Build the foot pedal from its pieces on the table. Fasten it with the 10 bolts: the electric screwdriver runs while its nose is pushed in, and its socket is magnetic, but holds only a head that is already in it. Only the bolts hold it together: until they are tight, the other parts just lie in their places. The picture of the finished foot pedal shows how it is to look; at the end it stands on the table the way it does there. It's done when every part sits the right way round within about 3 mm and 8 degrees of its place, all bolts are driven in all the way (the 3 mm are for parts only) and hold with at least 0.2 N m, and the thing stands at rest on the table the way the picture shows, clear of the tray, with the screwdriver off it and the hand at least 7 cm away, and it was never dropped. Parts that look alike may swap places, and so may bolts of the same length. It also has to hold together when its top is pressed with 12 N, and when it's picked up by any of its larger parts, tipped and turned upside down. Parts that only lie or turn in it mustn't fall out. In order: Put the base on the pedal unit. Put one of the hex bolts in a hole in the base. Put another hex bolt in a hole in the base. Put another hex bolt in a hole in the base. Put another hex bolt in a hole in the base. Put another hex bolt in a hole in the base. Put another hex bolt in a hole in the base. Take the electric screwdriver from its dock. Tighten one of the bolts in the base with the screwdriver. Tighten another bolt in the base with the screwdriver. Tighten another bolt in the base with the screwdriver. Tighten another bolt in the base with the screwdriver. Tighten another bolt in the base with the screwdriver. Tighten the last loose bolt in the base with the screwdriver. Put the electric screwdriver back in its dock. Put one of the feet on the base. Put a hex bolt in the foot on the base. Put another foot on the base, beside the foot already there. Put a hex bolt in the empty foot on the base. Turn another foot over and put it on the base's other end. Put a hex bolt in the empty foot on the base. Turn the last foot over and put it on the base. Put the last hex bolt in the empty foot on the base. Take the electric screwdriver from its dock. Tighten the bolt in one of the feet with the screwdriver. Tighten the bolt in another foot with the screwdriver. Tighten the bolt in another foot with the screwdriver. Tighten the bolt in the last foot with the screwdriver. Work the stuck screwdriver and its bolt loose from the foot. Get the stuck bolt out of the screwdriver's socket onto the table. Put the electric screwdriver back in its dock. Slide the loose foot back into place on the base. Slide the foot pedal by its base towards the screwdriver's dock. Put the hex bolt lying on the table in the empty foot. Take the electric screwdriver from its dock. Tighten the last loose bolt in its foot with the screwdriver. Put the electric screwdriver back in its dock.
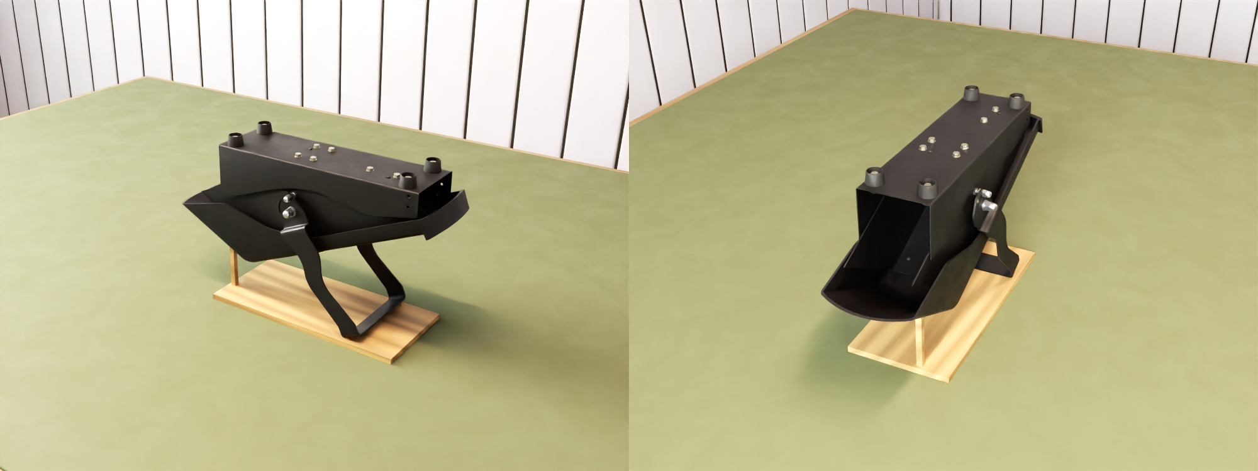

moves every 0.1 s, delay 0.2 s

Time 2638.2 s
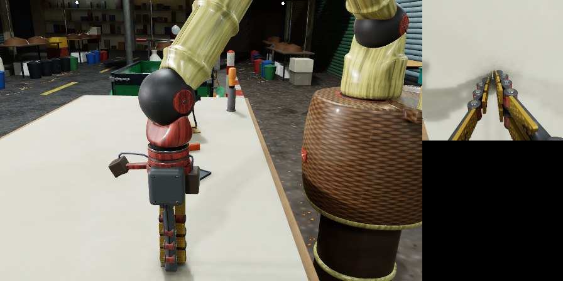C518 R481594375503600502503498600012e539451429

hold
hold
hold
hold
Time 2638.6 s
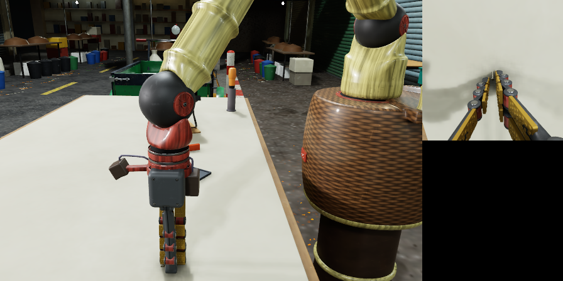C518 R481595375503600501503499600012e539452428

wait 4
R501500501500499500488
hold
R501500501500500500500
hold
hold
hold
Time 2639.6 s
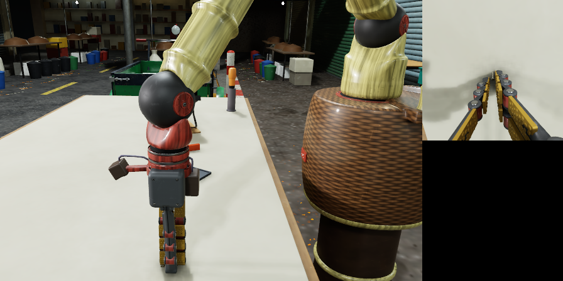C518 R481595375503600501502499600008e539452428

hold
hold
hold
R501498502
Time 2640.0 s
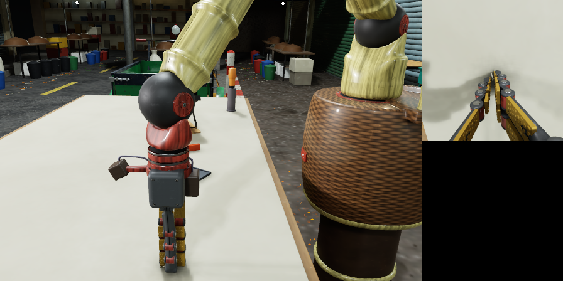C518 R481595375503600501502499600006e539452428

R501496501
R501492501
R501487501
R502484502
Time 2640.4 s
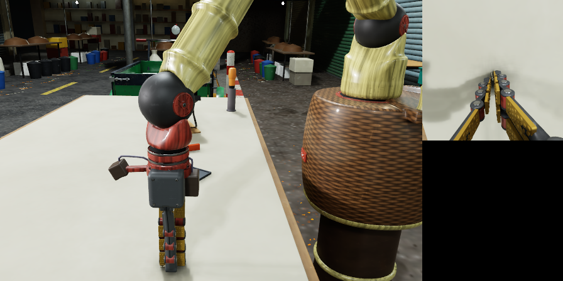C518 R481595375503600501502499600005e539451429

R502484502
R501487501
hold
hold
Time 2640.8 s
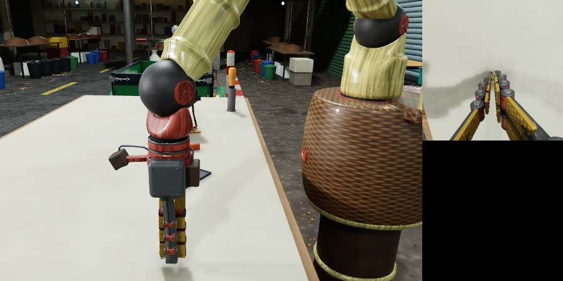C518 R481590375502600501502499600005e540448430

hold
hold
hold
hold
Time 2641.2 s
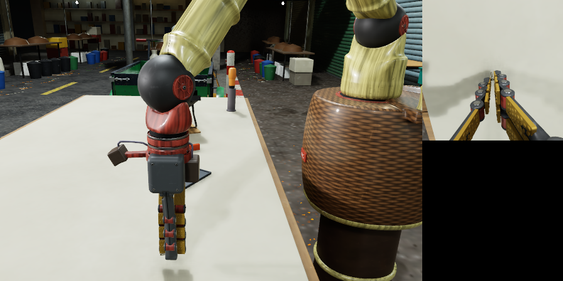C518 R481589375503600501502499600005e540447430

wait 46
R501497502
R501495507500503500500
R502492516500508500500
R502490529500514500500
R502490541500520500500
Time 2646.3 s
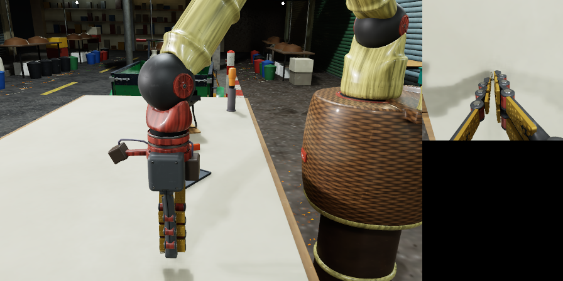C518 R481588377503600501505499600005e540447430

R501491551500524500500
R501491556501527500500
R502492558501528500500
R502493558501529500500
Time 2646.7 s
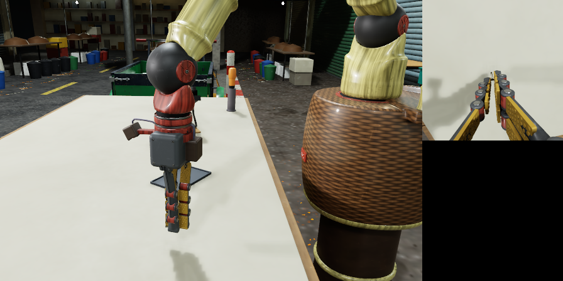C518 R481585393503600500533499595005e540439438

R502493559501529499500
R500492559501529499500
R500494558501529500500
R501496558501529500500e492489527
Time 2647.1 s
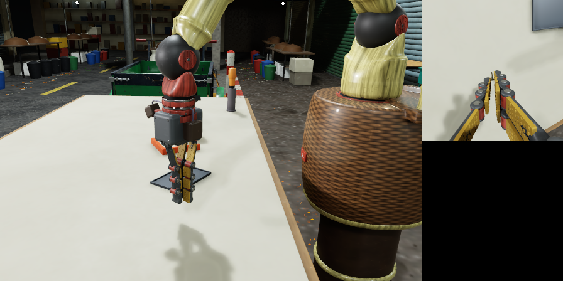C518 R481583417503600499567499574005e540431451

R502497558501529500500
R501497559501529500500
R501500560501529500500
R500499560501529500500
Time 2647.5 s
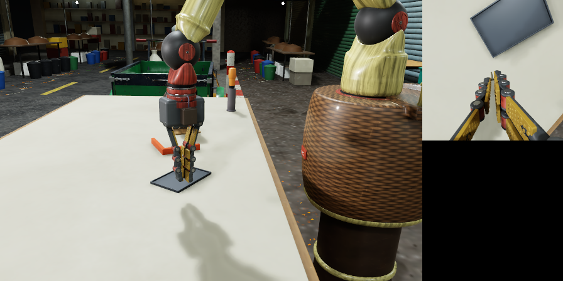C518 R481582441502600498591499542005e538425463

R501499560501529500500
R501498560501529500500
R502498560501529500500
R500498560501529500500
